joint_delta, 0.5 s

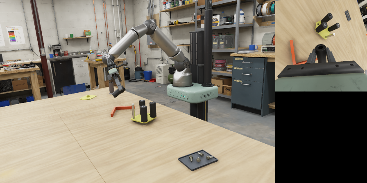R joints 7 38 5 88 41 64 4, 613 112 149, -1 64 -77, 49 67 56, 33. Torso joints 431. Base. Camera 1100 1181 426, -47 -85 -24, -86 50 -7

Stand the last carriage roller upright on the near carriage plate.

R405506477476609503875490 T499 B500500500
